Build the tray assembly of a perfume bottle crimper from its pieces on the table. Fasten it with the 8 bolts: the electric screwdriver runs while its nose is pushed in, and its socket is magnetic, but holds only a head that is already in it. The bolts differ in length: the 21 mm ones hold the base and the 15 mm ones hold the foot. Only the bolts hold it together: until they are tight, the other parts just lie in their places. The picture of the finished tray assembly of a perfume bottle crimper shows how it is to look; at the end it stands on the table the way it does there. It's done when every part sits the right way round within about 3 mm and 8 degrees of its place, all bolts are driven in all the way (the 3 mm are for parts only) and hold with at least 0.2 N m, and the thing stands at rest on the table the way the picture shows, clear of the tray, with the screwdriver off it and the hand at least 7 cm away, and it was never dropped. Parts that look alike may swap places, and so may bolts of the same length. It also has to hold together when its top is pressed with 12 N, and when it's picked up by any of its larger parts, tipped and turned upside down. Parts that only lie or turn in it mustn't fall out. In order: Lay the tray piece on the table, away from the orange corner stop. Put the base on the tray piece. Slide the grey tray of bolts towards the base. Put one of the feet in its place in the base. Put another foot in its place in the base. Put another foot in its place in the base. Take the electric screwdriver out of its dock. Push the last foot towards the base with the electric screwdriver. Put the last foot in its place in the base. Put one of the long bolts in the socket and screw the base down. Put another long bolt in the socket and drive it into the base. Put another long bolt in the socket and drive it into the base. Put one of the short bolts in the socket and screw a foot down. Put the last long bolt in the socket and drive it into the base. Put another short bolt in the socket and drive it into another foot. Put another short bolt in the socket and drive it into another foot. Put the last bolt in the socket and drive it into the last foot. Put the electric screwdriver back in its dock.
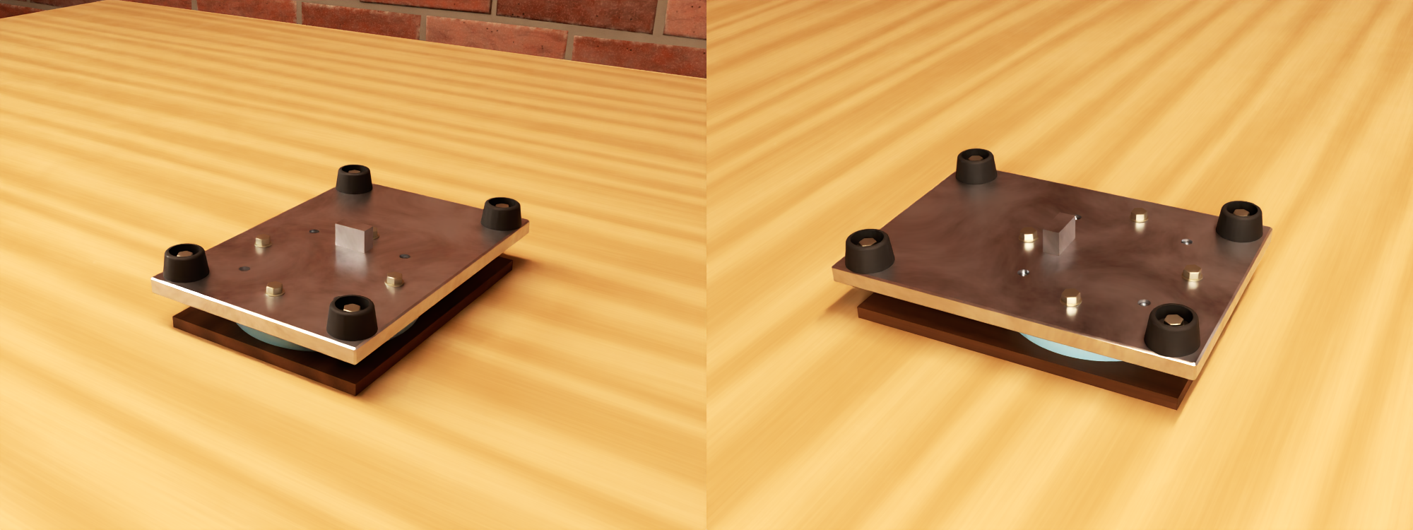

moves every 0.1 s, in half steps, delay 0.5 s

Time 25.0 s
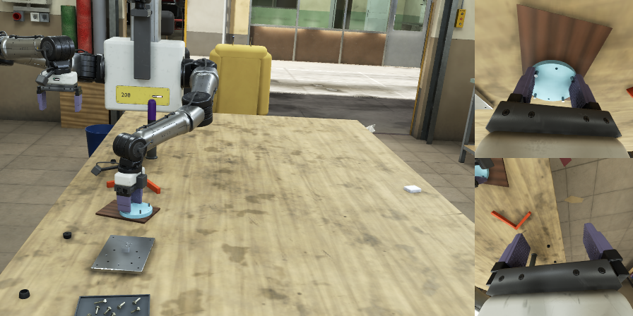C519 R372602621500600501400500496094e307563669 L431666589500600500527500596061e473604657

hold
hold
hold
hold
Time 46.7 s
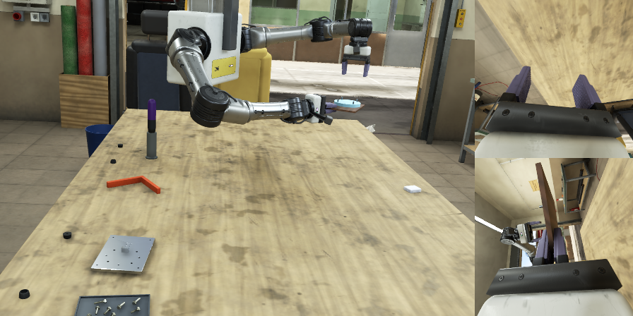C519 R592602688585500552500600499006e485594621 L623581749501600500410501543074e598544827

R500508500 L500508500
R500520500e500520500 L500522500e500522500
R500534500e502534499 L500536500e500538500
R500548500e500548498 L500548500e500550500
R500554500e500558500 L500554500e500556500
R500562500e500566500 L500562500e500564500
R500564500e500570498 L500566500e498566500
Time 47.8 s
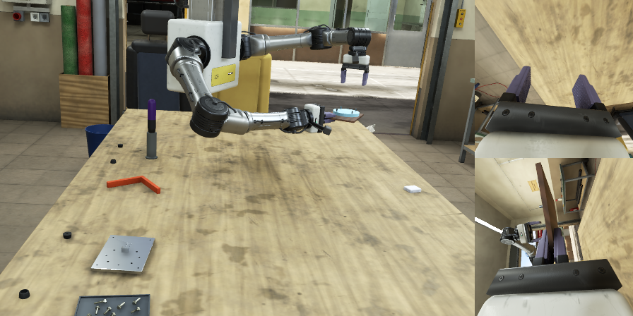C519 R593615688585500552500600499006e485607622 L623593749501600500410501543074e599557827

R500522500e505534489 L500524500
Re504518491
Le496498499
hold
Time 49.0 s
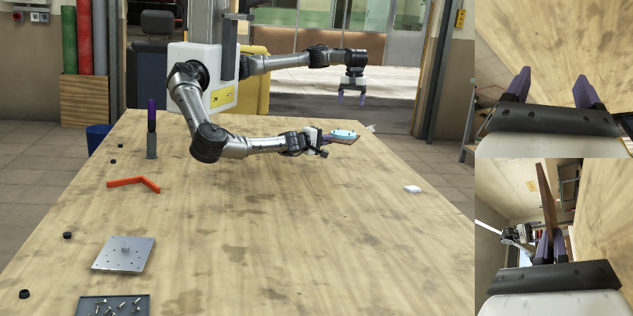C519 R592632688585500552500600499006e486622621 L623611749501600500410501543074e598573827

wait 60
R500492500498500500500
R500482500496498499500
R502460500492494500500
R501438502487492501500
R500416500481490501500
R498404500479488503500
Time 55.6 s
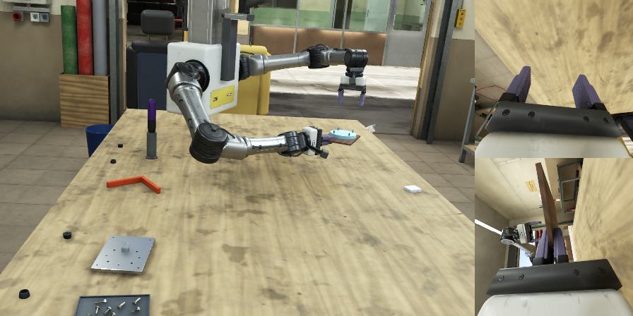C519 R592632689585500552500600499006e486621620 L623611749501600500410501543074e598573827

R498400501477488502500
R497396503475488502500
R497396503475488502500
R500394500477486502500
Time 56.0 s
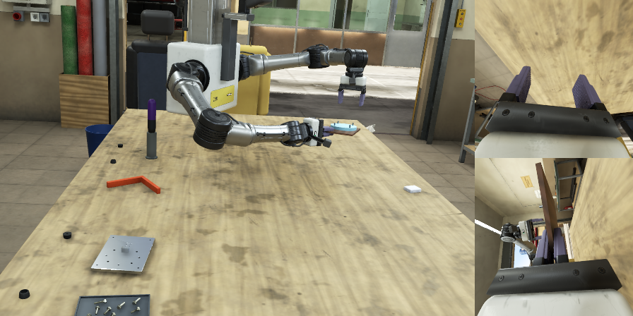C519 R593620689582506556500599489006e490603617 L623611749501600500410501543074e598573827

R496398493475486502500
R487400485472486503500e476424513
R477408469470486505500
R467422449468486506500
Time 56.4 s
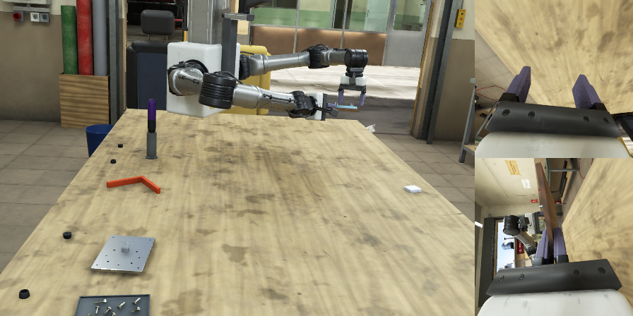C519 R592598689577519561499596472006e491573617 L623611749501600500410501543074e598573827

R457442432468486506500
R447464421469488507500
R443482414473488508500e442500486
R440494409475490508500
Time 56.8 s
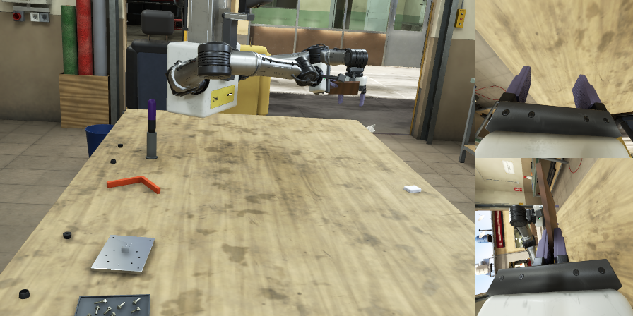C519 R589577686569534564500588453006e486556620 L623611749501600500410501543074e598573827

R440502409475492508500
R440504409475492508500e447510489
R442506409475492508500
R443506407477492509500
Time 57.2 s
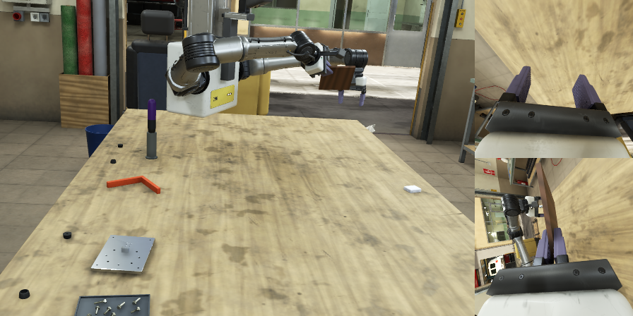C519 R579568670560553560500575434006e474553617 L623611749501600500410501543074e598573827

R441506405477494509500e458508496
R441504407475494508500
R441502407475494510500 L500500500
R443504407477496511500
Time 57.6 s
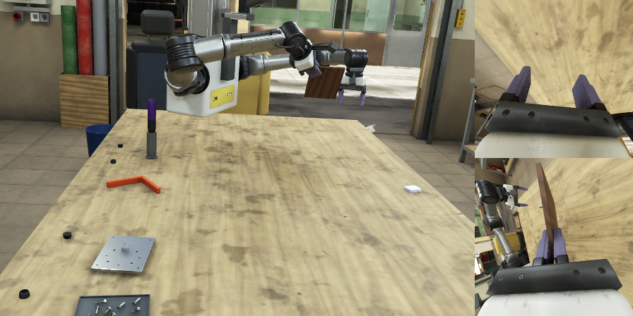C519 R566568651553567552500562421006e463555615 L623611749501600500410501543074e598573827

R443504406475496510500e471504499
R443504406475496510500
R441502405475498510500
R441504407477498511500
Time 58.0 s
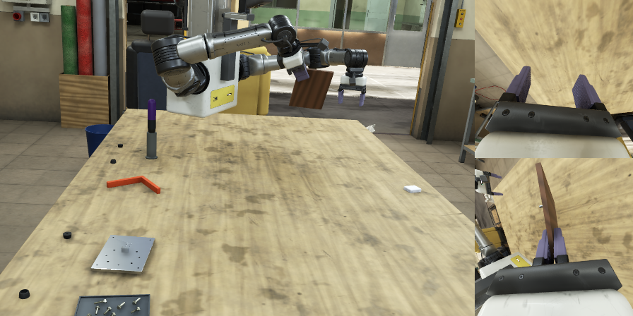C519 R553569631545579542500547412006e455557614 L623611749501600500410501543074e598573827

R441504407476498513500e479502501
R441504405474498512500
R441502405475500510500
R441502405475500510500
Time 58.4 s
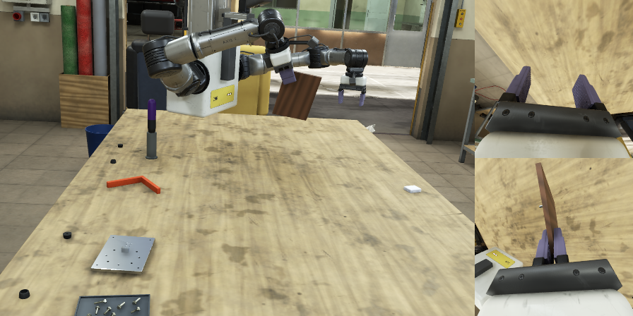C519 R540569611538588528499530405006e449559614 L623611749501600500410501543074e598573827

R441502405474500512500e489500503
R441502405474502512500
R441502405474502512500
R441502405475502510500
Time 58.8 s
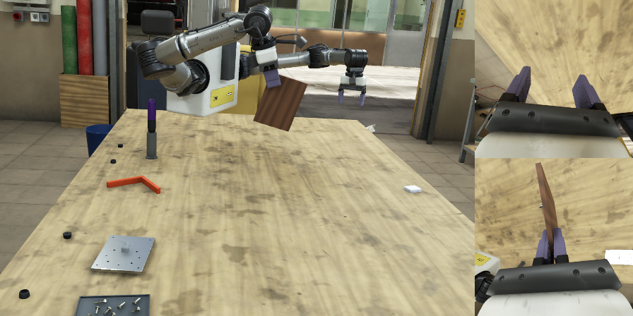C519 R527570592529595512498513401006e445560614 L623611749501600500410501543074e598573827

R441502405474502512500e496498501
R441502405474502512500
R444500404474502512500
R444502404475504510500
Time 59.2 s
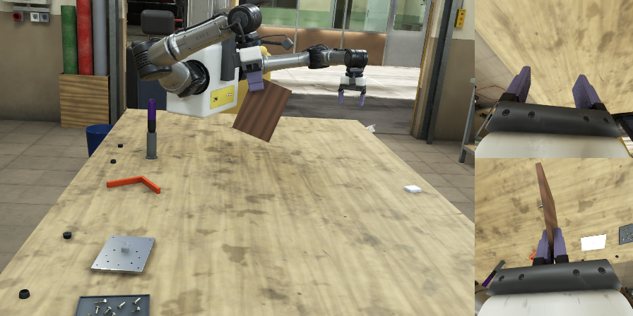C519 R514570572521598494496495400006e442561614 L623611749501600500410501543074e598574827

R442500403475504510500e508494500
R442498403473504510500
R442496403472506512500
R439498405474506512500
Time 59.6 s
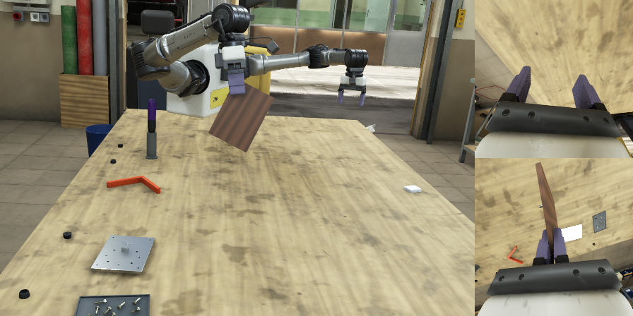C519 R502570553512597477496478403006e442561614 L623611749501600500410501543074e598573827

R441504405472508512500
R445518408468508511500
R450540418468510511500
R459566434468512511500
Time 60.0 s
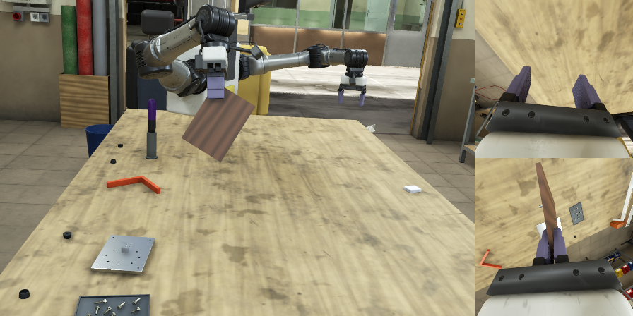C519 R489570533504592461494461408006e445560614 L623611749501600500410501543074e598573827

R472586454468512511500
R484598471469510509500
R493602486472510505500
R500604494476510504500e459560498
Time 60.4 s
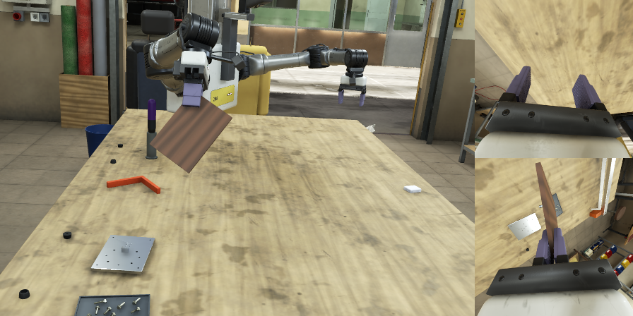C519 R477574515494582443491443418006e450562613 L623611749501600500410501543074e598573827

R500604498478510505500 Le500500500
R499606498476510504500e485542501
R497608497476510506500
R499596498476510504500
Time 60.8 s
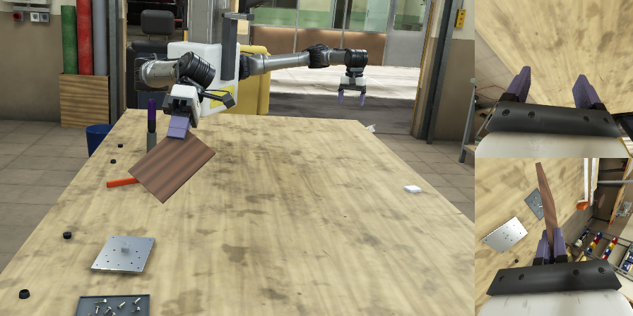C519 R472593508483568428488426433006e440573612 L623611749501600500410501543074e598573827

R499600498476512504500
R500600498478512505500e537538493
R498596500481510503500 Le500498500
R498586501485506502500e542540496
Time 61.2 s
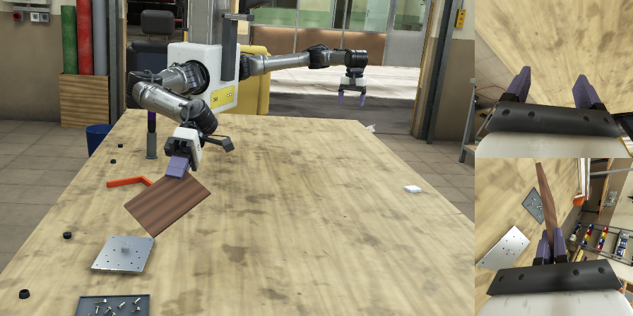C519 R472615508475554420487416448006e437583611 L623611750501600500410501543074e598574827

R500566500489504501500
R500550502
R500524500
R498508500
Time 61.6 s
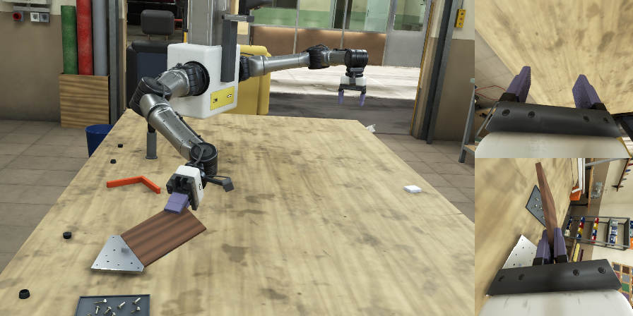C519 R471636508466539414487408463006e445590610 L623611749501600500410501543074e598574827

hold
hold
hold
hold
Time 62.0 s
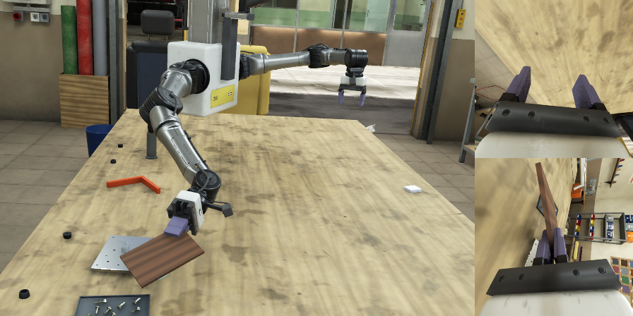C519 R471647508464535413487406468006e450595610 L623611749501600500410501543074e598573827

hold
R500500500498500501500
hold
R500500500
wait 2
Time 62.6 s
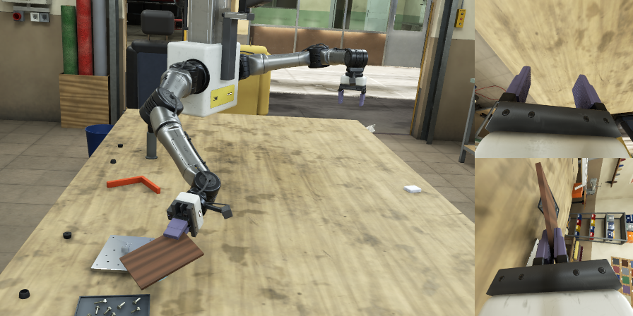C519 R471647508464535413486406468006e450595610 L623611749501600500410501543074e598573827

hold
hold
hold
hold
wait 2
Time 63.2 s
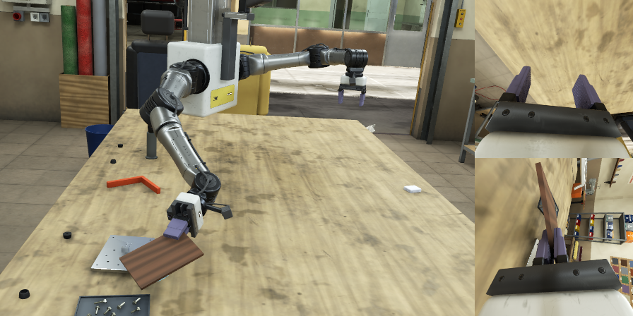C519 R471647508464534413487406468006e450595610 L623611749501600500410501543074e598573827

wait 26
R500500492
R496504483
R496506474
R495508470500500502500
R496510474
R498514485
R499516496
R500516498
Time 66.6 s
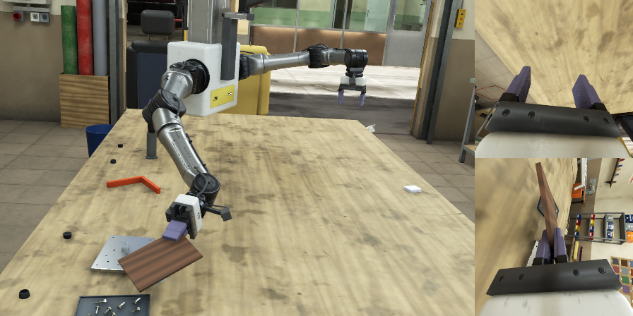C519 R470648505464534413487406468006e454598610 L623611749501600500410501543074e598573827

R500514498
R500512500
R500508500
hold
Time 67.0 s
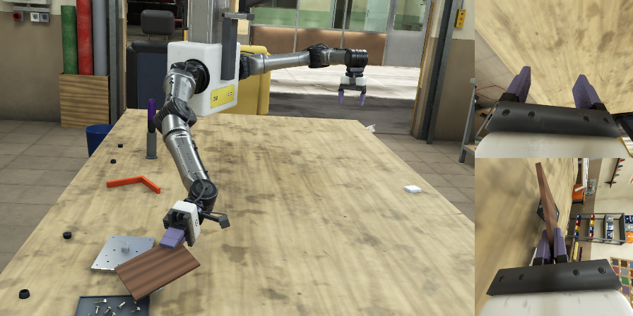C519 R470651501464534413487406468006e461603611 L623611749501600500410501543074e598573827

R500502500
hold
hold
hold
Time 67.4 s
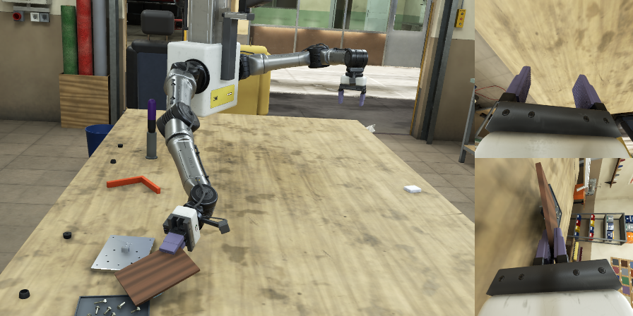C519 R470653501464533413488406469006e463606611 L623611749501600500410501543074e598573827

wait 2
R501502502
R503502505
R506502510
R509500513502500499500
R513500514502502499500
R517500516502506499500
R518502517502508499500
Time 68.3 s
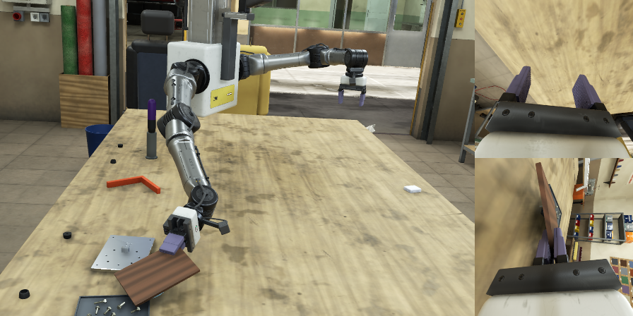C519 R470654501464533413488406469006e463606611 L623611749501600500410501543074e598573827

R522502518502510499500
R527502523502512499500
R533504527500512498500
R538504528502514499500
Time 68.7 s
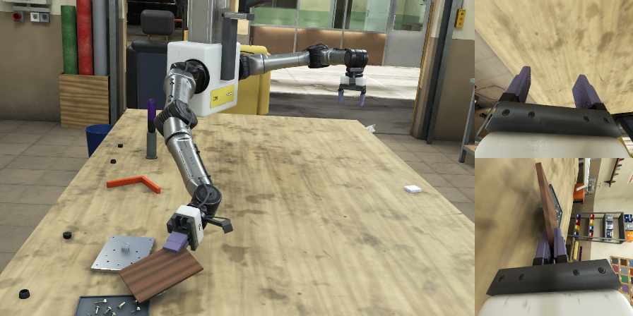C519 R472653504462533414487406469006e461604611 L623611749501600500410501543074e598573827

R544502530502516499500
R547502534503516497500
R546504538503514497500
R543504544503510497500e513482499
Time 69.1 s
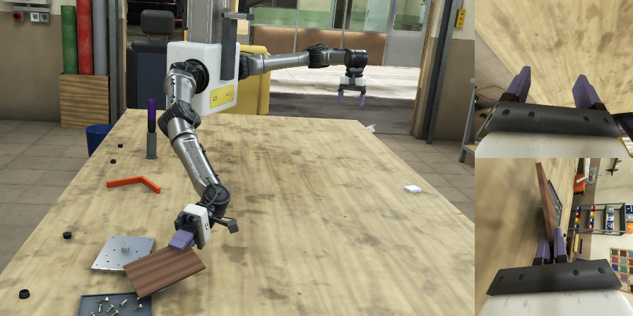C519 R475653507454533418485405471006e465604611 L623611749501600500410501543074e598573827

R542504547503504497500
R537502550
R533504549
R530504545
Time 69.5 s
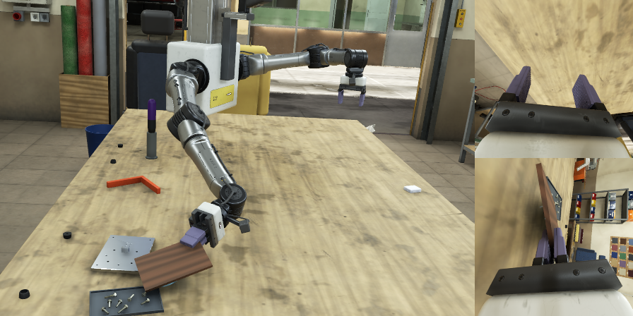C519 R482653513444533424481405473006e472606612 L623611749501600500410501543074e598573827

R528504538503500497500
R525504531
R521504524
hold
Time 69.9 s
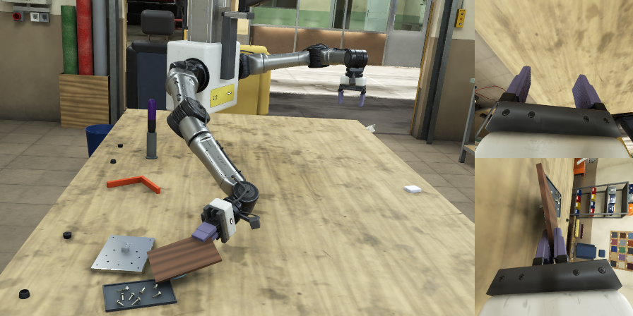C519 R487653521442532425481405474006e469601611 L623611749501600500410501543074e598572827

hold
hold
hold
hold
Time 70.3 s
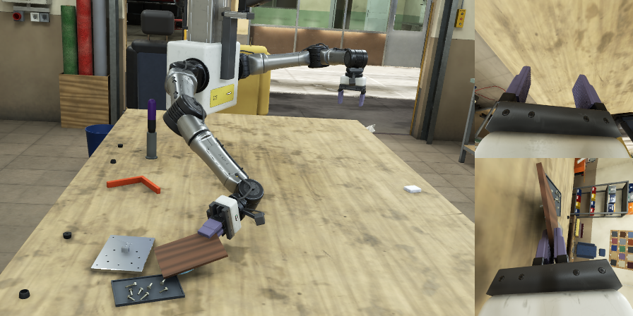C519 R490654525442532425481405475006e468599611 L623611749501600500410501543074e598572827

hold
hold
hold
hold
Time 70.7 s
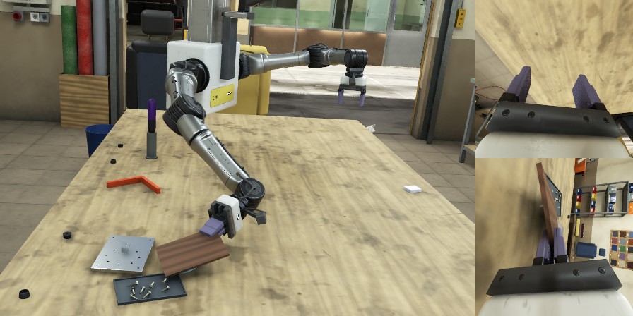C519 R490654526442532425481405474006e468599611 L623611749501600500410501543074e598572827

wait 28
R505498503
R502492499
R501482496
R501468496
R501454496
R497450497
R496460499
R500474500
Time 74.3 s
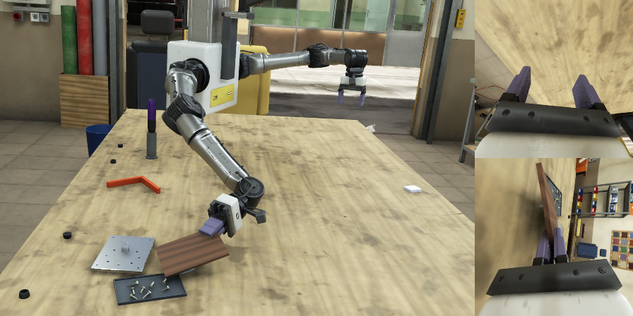C519 R490652526442534426479406473006e467598610 L623611749501600500410501543074e598572827

hold
R502496499
hold
hold
